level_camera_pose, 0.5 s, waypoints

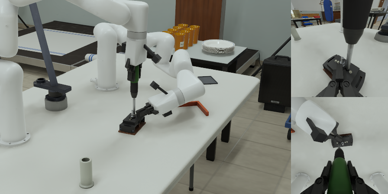R -34 556 1625, -5 100 2, -47 -1 -88, 37. L 0 720 1617, -89 29 -35, -36 1 93, 0. Camera 786, 1 37 93, 100 -2 0
R491639656495600502453499412037 L500680654411529465464501593000

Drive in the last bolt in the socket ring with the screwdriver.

R491640656495600502453499412000 L500682655411530466464500593000
